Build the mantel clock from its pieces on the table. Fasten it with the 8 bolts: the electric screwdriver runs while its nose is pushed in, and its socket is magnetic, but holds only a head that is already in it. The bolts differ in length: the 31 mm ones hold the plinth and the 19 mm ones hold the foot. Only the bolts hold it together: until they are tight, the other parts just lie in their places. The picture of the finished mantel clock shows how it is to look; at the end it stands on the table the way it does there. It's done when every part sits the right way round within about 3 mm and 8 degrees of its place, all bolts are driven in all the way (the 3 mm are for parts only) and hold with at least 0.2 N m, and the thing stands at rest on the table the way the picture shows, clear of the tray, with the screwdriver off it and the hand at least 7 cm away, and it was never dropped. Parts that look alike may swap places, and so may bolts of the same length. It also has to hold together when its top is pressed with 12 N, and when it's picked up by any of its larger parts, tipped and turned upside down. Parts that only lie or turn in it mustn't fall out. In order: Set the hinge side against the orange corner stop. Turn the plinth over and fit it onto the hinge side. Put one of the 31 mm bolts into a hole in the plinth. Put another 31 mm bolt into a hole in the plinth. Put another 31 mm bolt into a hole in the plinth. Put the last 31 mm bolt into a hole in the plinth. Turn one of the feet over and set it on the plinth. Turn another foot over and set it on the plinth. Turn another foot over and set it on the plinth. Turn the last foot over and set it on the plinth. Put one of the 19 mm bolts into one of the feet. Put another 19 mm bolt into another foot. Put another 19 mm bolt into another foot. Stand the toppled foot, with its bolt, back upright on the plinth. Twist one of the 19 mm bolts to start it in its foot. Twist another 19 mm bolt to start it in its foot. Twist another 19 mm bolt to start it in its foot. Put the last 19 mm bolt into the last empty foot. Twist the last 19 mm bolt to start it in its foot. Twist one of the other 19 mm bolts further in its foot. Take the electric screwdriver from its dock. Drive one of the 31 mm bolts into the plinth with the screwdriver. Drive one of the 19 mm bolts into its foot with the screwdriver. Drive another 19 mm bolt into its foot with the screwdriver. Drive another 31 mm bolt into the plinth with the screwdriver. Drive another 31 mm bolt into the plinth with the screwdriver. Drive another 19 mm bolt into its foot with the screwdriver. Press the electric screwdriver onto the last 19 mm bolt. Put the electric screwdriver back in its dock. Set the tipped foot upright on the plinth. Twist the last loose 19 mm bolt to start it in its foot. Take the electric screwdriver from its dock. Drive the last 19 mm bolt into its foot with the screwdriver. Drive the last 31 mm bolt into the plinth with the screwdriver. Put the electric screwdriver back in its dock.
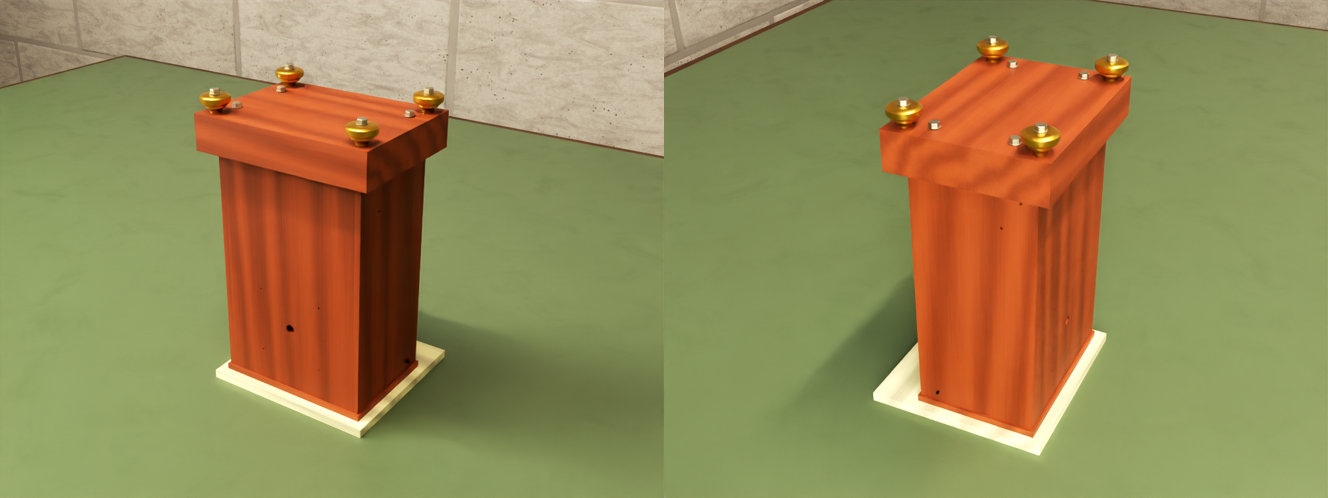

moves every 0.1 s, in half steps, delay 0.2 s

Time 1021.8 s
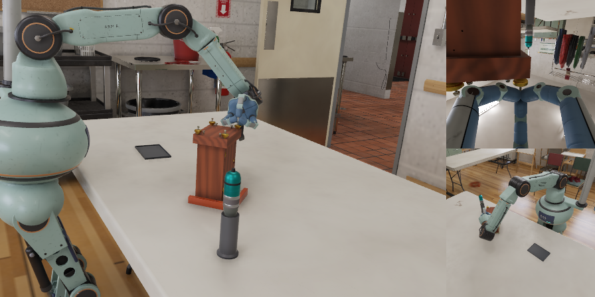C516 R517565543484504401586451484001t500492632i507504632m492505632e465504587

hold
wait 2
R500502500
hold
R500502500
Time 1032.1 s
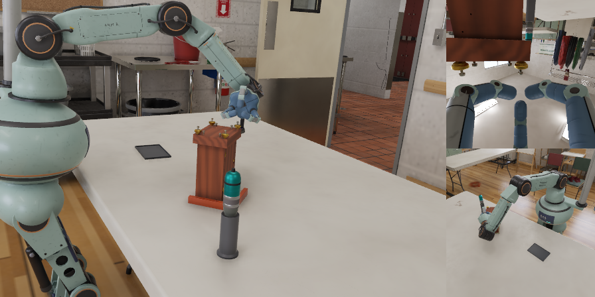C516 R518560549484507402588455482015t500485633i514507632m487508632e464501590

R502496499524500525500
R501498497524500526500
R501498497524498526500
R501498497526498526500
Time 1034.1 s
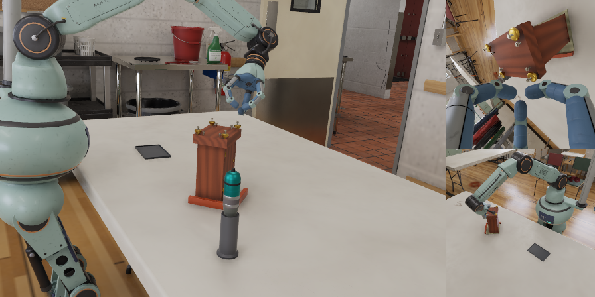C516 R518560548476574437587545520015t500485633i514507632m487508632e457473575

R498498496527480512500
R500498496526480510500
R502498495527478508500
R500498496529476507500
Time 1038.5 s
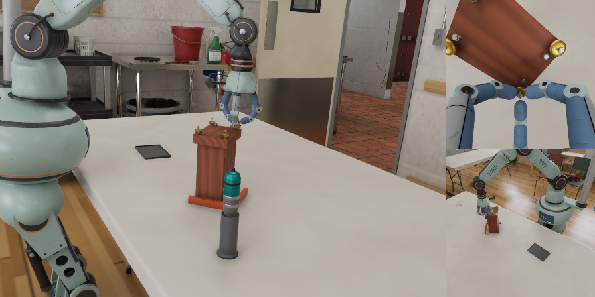C516 R516570545500600500522500598015t500485633i514507632m487508632e446457555

R493500499
hold
R499498498
hold
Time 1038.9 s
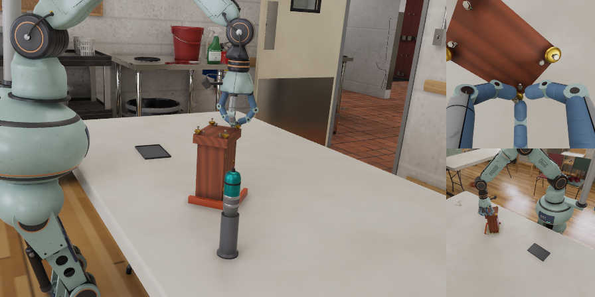C516 R515570545500600500522500598015t500485633i514507632m487508632e445456555

R497500499
hold
hold
R503500501
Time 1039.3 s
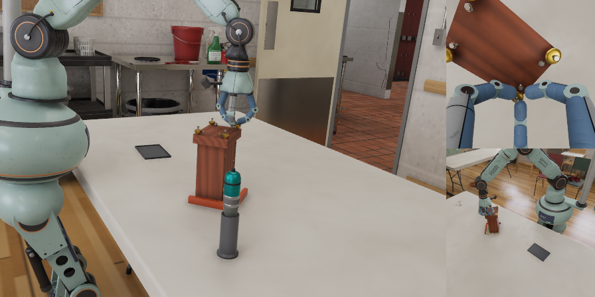C516 R514570545500600500522500598015t500485633i514507632m487508632e445455555

hold
R504500505
R508500508
R508500508
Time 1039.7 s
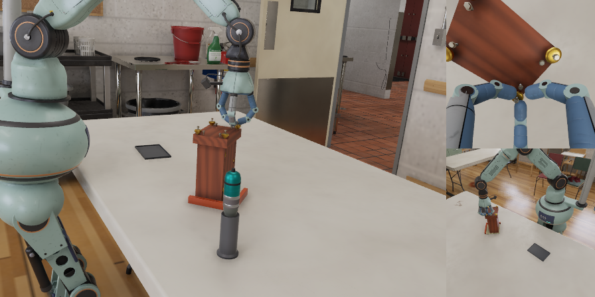C516 R515570546500600500522500598015t500485633i514507632m487508632e446456555

R504500505
R502500504
hold
R501500502
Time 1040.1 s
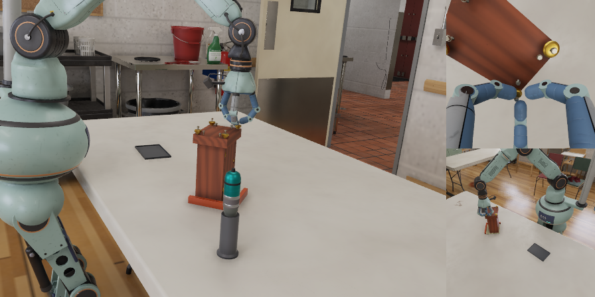C516 R516570547500600500522500598015t500485633i514507632m487508632e446456556

hold
hold
hold
hold
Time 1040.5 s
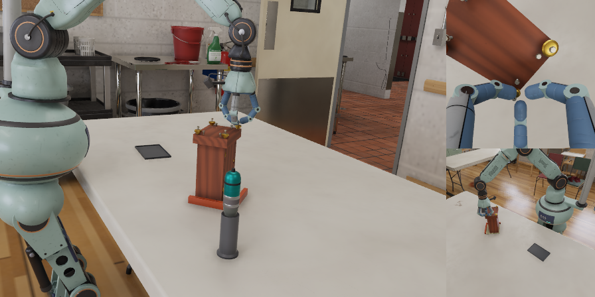C516 R516570547500600500522500598015t500485633i514507632m487508632e446456556

R499500498
R501502491
R504502483
R505502487
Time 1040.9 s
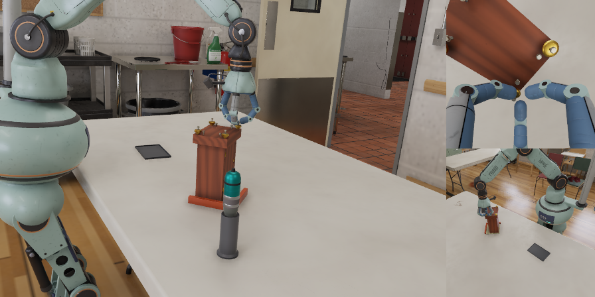C516 R516570546500600500522500598015t500485633i514507632m487508632e446456556

Rt500505500i496498500m504498500
hold
Rt500505500i496498500
Rt500499500i496498500m504498500
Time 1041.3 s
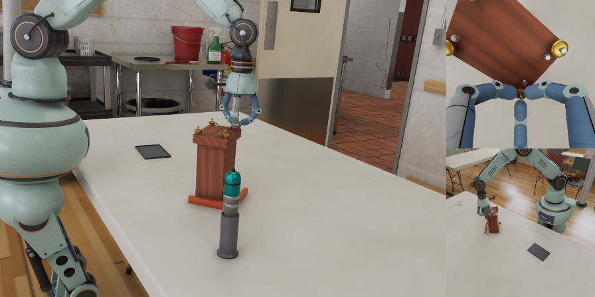C516 R517570545500600500522500598009t500488633i511506632m489506632e447457555

Ri496498500m504498500
Ri499500500m504498500
Rt500501499i499500499m500500499
Rt500503499i498499498m501499498
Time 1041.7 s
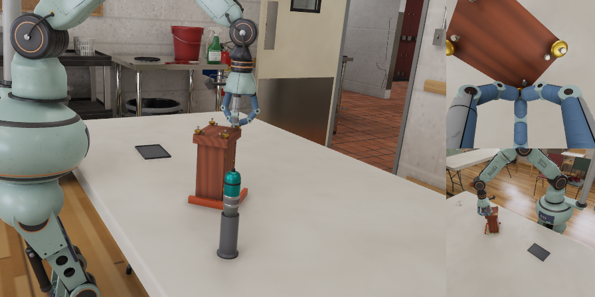C516 R517570545500600500522500598005t500488633i508505633m492505633e447457555

hold
hold
hold
hold
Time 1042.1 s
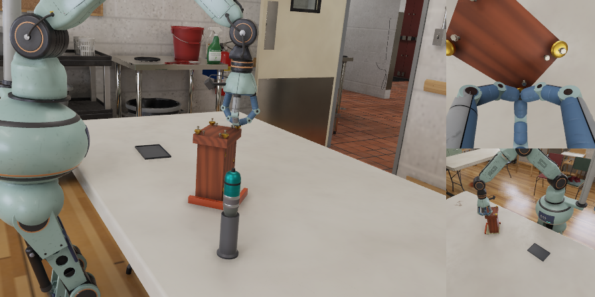C516 R517570545500600500522500598003t500490632i508504632m492504632e447457555

hold
hold
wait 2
R500500500502506499500
R500500500502542499500
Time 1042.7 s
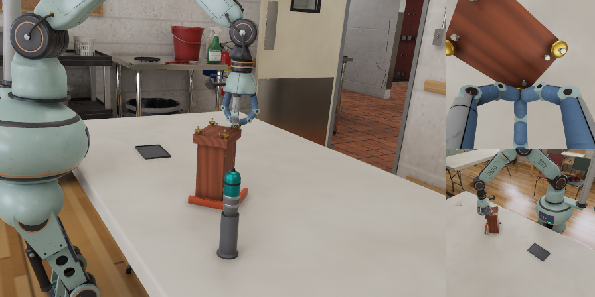C516 R517570545500600500522500598003t500490632i508504632m492504632e447457555

R500500500500580500500
R500500500500596500500
R500502500500600500500
R500502500500600500500
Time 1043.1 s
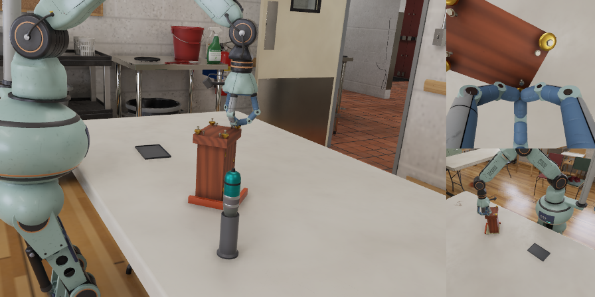C516 R517570545500600500559500581003t500490632i508504632m492504632e447457555

R500502500500600500500
R500500500500600500500
R500500500499600498500
R500502500499600498500
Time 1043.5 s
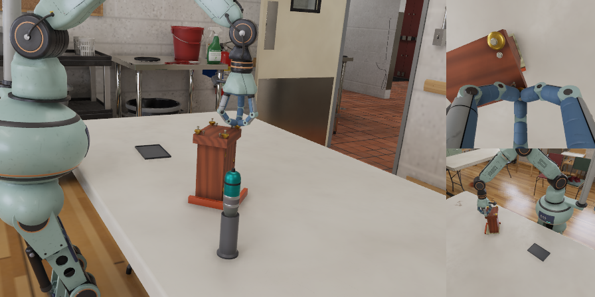C516 R517570545500600500598500518003t500490632i508504632m492504632e447457555

R500502500502600499500
R500500500502600499500
R500500500500598500500
R500502500500600500500
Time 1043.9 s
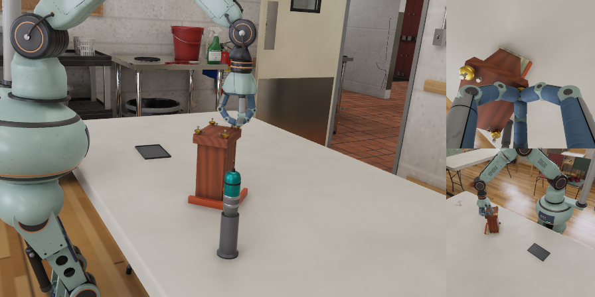C516 R517570545500600500583500445003t500490632i508504632m492504632e447457555

R500502500499600498500
R500500500499600498500
R500500500500600500500
R500500500500598500500
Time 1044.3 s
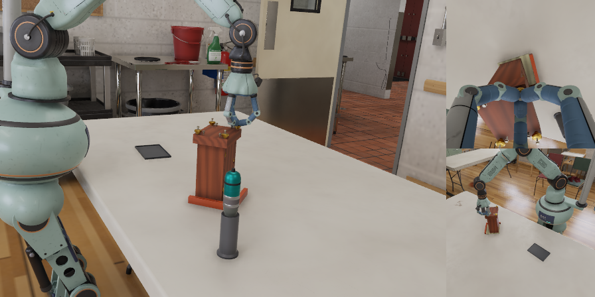C516 R517570545500600499522499402003t500490632i508504632m492504632e447457555

R500502500500600500500
R500502500500598500500
R500500500499598498500
R500500500499600498500
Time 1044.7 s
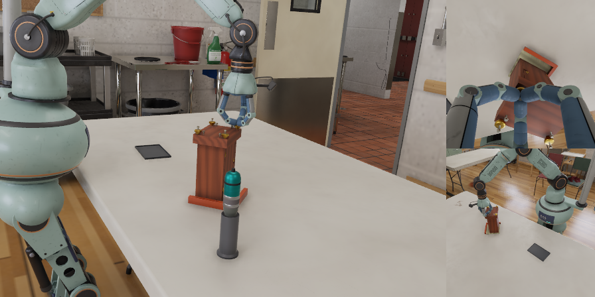C516 R517570545499600499449499414003t500490632i508504632m492504632e447457555

R500500500500594500500
R500500500500556500500
R500502500500518500500i499500500
hold
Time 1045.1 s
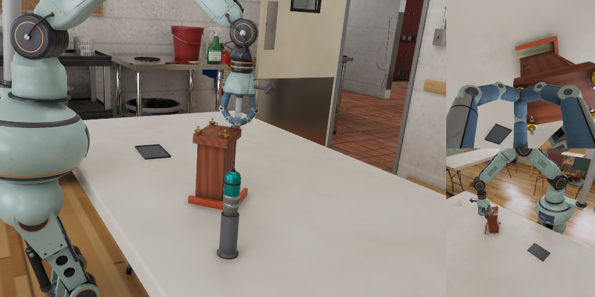C516 R517570545499600499406499467003t500490632i508504632m492504632e447457555

R500500500500500500500t500499500i501501500m499501500
Rt500496500i503501500m497502500
Rt500494500i505502500m495503500
Rt500494500i506503500m494503500
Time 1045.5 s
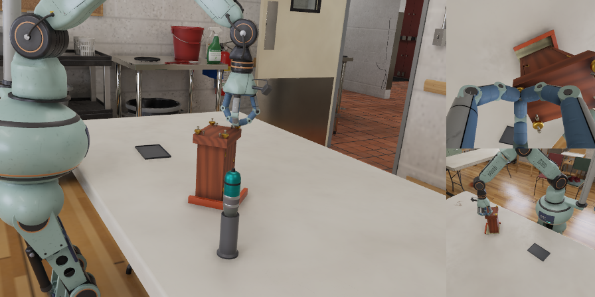C516 R517570545499600499405499470004t500489632i508505632m492505632e447457555

Rm496502501
R500498500i503502501
Rm499501501
R500496500t500500501
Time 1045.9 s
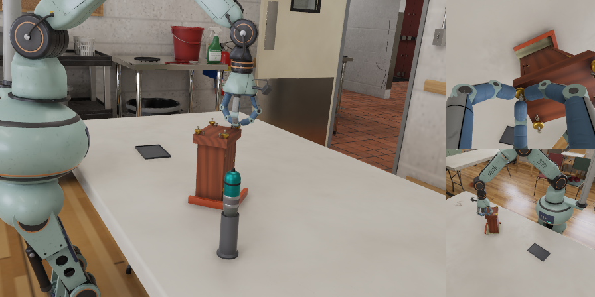C516 R517570545499600499405499470016t500483632i514508632m486508632e447457555

R500492500
R500486500
R500482500
R500478500
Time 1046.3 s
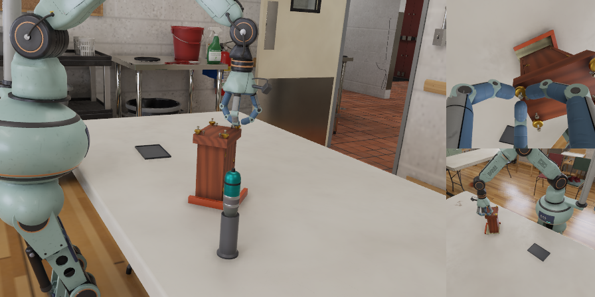C516 R517569545499600499405499470018t500483633i514508633m486508633e446456555

R500476500
R500476500
R500480500
R500488500
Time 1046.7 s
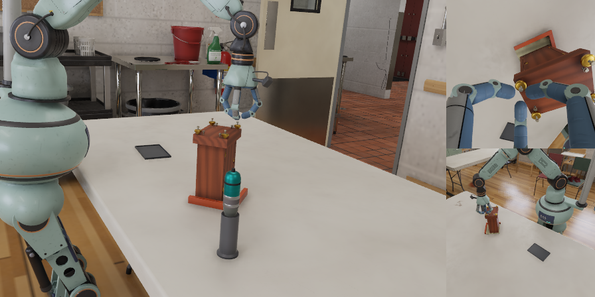C516 R517564545499600499405499470018t500483633i514508633m486508633e444454555

hold
hold
hold
hold
hold
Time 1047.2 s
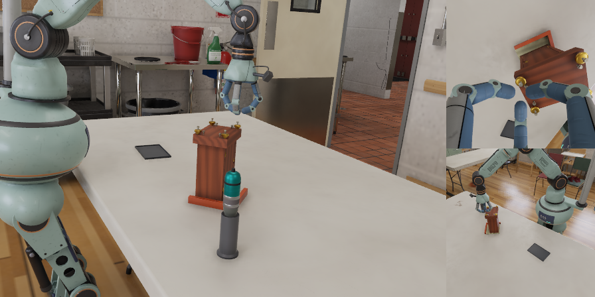C516 R517562545499600499405499470018t500483633i514508633m486508633e444454555

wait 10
R500500500500488500500
R501500497502454499500
R500500496502424499500
R497500493500414500500
R495500489500412500500
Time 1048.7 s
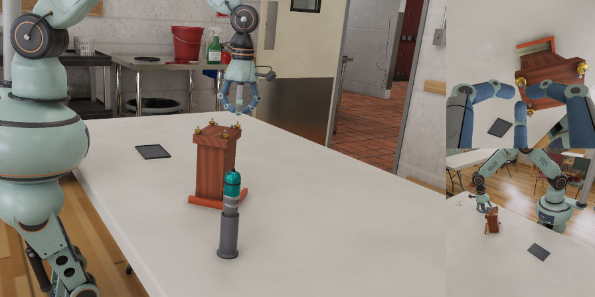C516 R517562544500600500419500441018t500483633i514508633m486508633e444454555

R496500485500410500500
R496502485500410500500
R495500483501410502500
R494498481500410500500
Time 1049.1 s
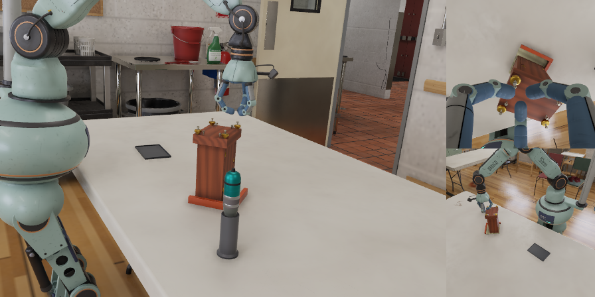C516 R516562541500600500475500403018t500483633i514508633m486508633e443453554

R492500477500410500500
R492500477500410500500
R493500475500410500500
R493500475500410500500
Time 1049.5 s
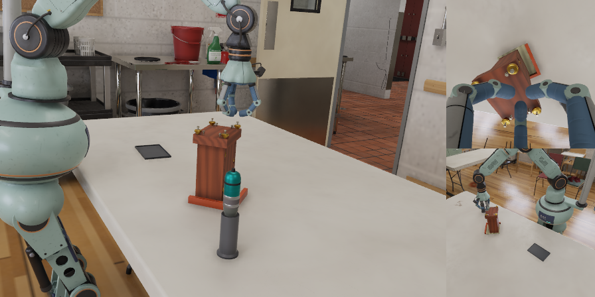C516 R514562537500600500542500409018t500483633i514508633m486508633e442453552

R493500475500410500500
R492498475500410500500
R492500475500410500500
R492500475500410500500
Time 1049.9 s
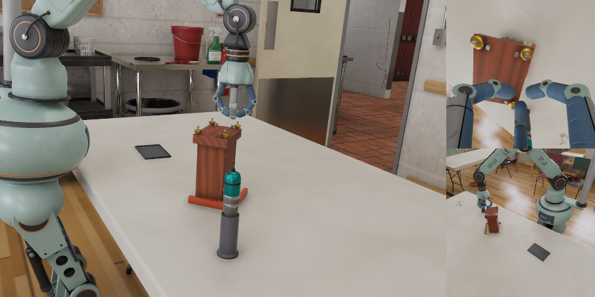C516 R513562531500600500590500456018t500483633i514508633m486508633e441452549

R492500477498412501500
R492500477498412501500
R493500479500410500500
R494500481500410500500
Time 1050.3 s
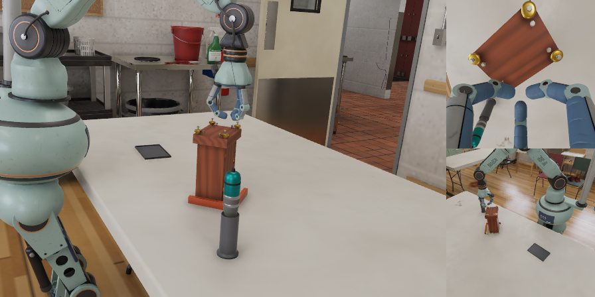C516 R511562526500600500597500523018t500483633i514508633m486508633e441452547

R495500483500408500500
R496502485500410500500
R497502488500412500500
R498500490498408501500
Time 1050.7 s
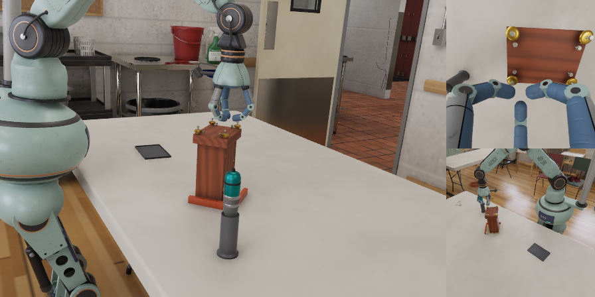C516 R510562522500600501561499579018t500483633i514508633m486508633e440452545

R499498492498410501500
R498500496500422500500
R499500498500456500500
R500500500500488500500
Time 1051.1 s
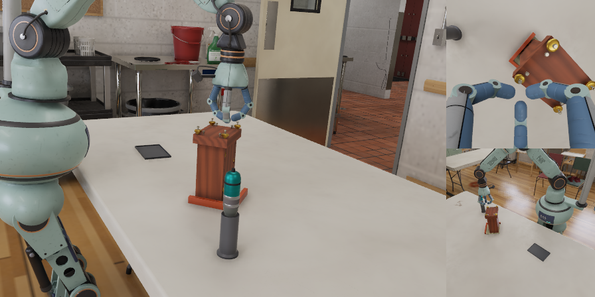C516 R509562520500600500499500600018t500483633i514508633m486508633e440452544

R500500500
hold
hold
hold
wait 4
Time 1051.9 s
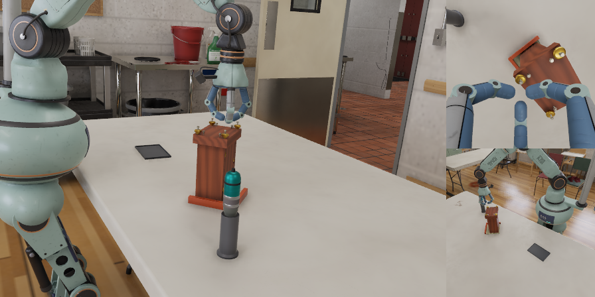C516 R509562520500600500494500600018t500483633i514508633m486508633e440452544

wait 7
R500502500
R497514499
R494526496
R496528495
R498526496
R497520499
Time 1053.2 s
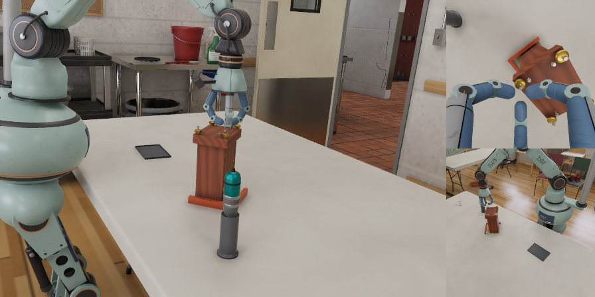C516 R508566519500600500494500600018t500483633i514508633m486508633e442454543

R497514499
R498508494
R497502493
R497500493
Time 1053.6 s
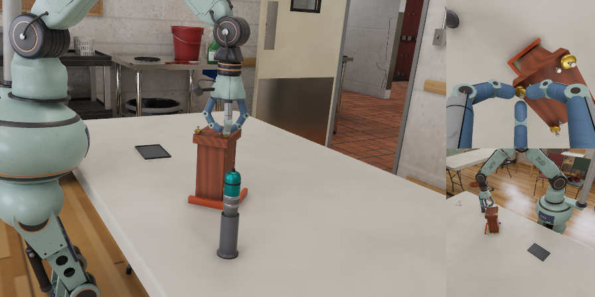C516 R508570519500600500494500600018t500483633i514508633m486508633e443455542

R497500497
R497500499
R498500501
R497500499
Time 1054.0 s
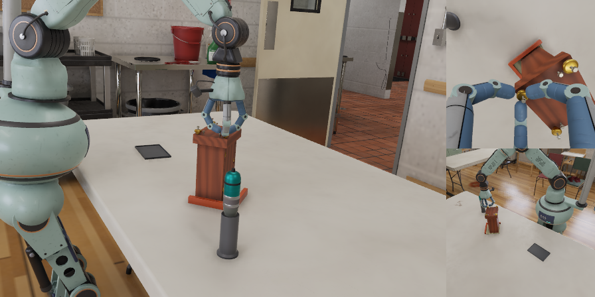C516 R507570518500600500494500600018t500483633i514508633m486508633e442455542

hold
hold
hold
R503500501
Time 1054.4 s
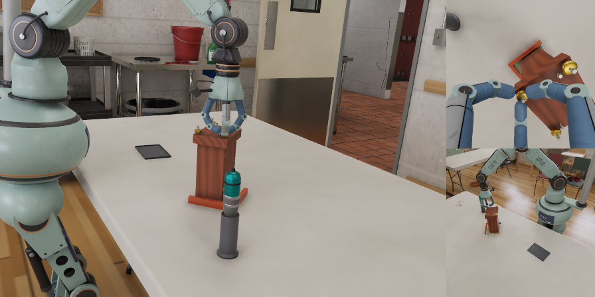C516 R507570518500600500494500600018t500483633i514508633m486508633e442454542

R504500500
R509500496
R511500491
R510500493
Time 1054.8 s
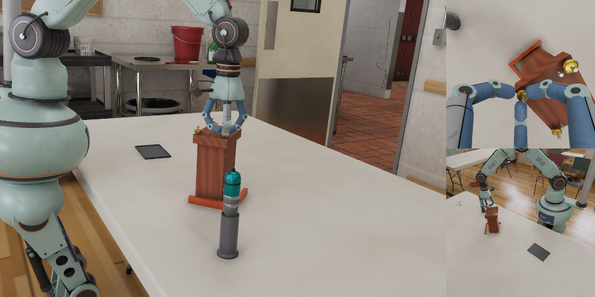C516 R508569517500600500494500600018t500483633i514508633m486508633e443455542

R506500499
hold
R501500502
R503500501
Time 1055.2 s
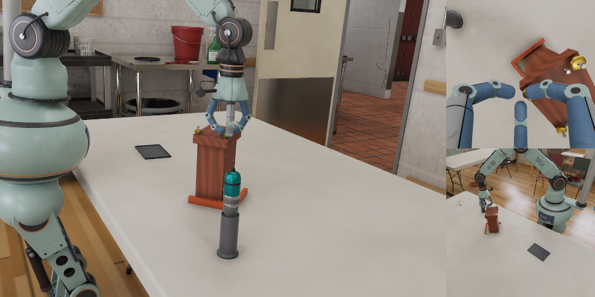C516 R509570517499600500494500600018t500483633i514508633m486508633e444456541

hold
hold
hold
R497500499
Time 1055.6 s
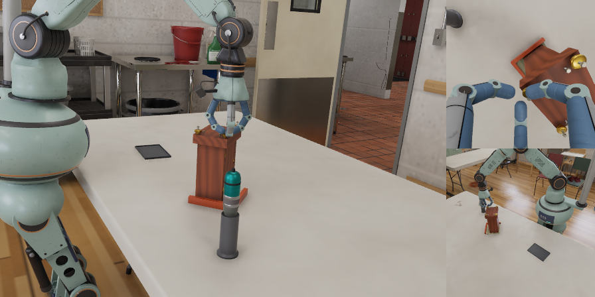C516 R510570517499600500494500600018t500483633i514508633m486508633e444456541

R496500502
R493502509
R490502517
R495500513
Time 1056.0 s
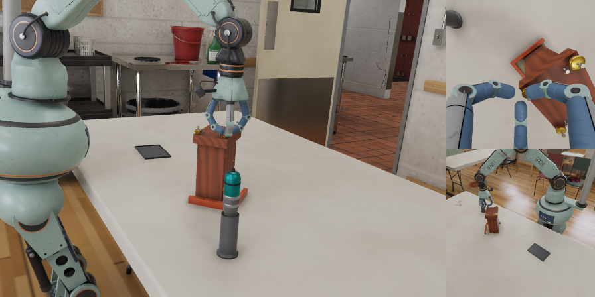C516 R509570518500600500494500600018t500483633i514508633m486508633e443456542

Rt500505500i495498500m504497500
hold
Rt500505500i495497500m504497500
Rt500505500i495497500m505498500
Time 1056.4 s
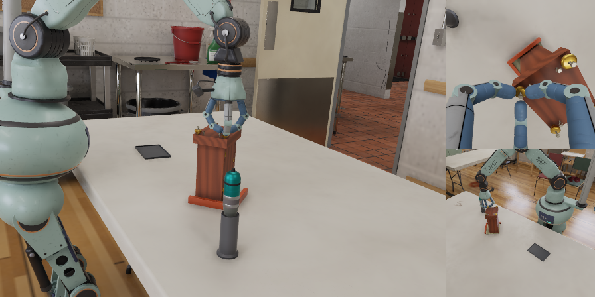C516 R508570519500600500494500600011t500486633i512507633m488507633e443455543

Rt500505500i496497500m505498500
Rt500505500i495497500m505498500
Rt500501499i498499498m502499498
R500502500t500500498
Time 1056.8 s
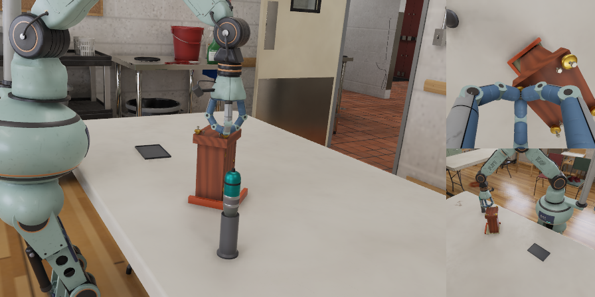C516 R508570519500600500494500600003t500491634i508505634m491505634e443455543

Ri498499497
hold
hold
hold
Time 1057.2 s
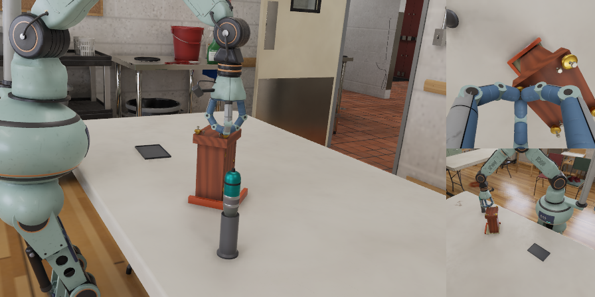C516 R508570519500600500494500600004t500490632i508505633m491505632e443455543

hold
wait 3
R500500500500506500500
R500500500500542500500
R500500500500580500500
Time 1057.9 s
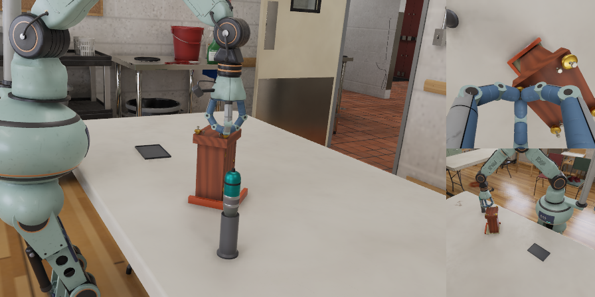C516 R508570519500600500496500600004t500490632i508505633m491505632e443455543

R500500500500596500500
R500502500500600500500
R500502500500600500500
R500500500500600500500
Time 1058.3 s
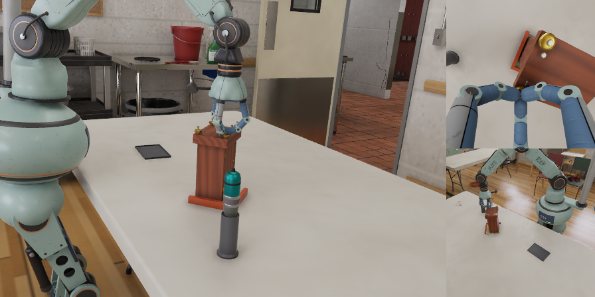C516 R508570519500600500559500580004t500490632i508505632m491505632e443455543

R500500500500600500500
R500502500500602500500
R500502500500602500500
R500502500500602500500
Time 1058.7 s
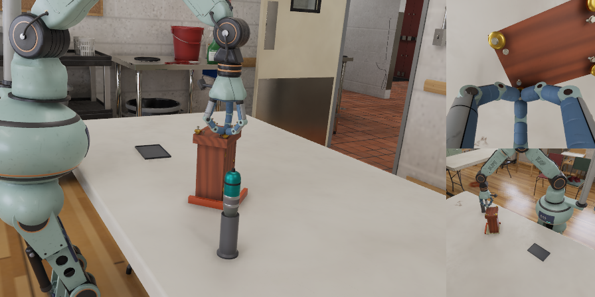C516 R508570519500600500599500517004t500490632i508505632m491505632e443455543

R500500500500600500500
R500500500500600500500
R500500500500600500500
R500502500500602500500
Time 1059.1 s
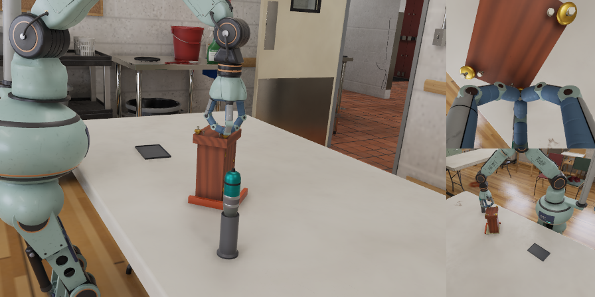C516 R508570519499600500583500444004t500490632i508505632m491505632e443455543

R500502500500600500500
R500500500500600500500
R500500500500600500500
R500500500500600500500
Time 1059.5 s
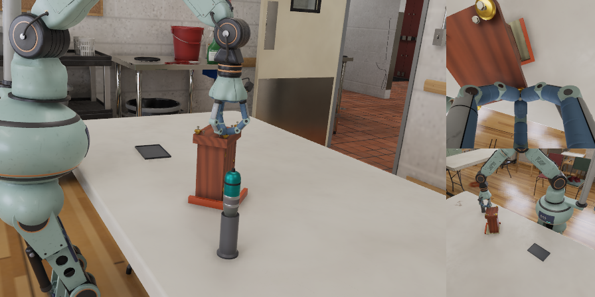C516 R508570520499600500520500402004t500490632i508505632m491505632e443455543

R500500500500600500500
R500502500500594500500
R500502500500558500500
R500500500500518500500
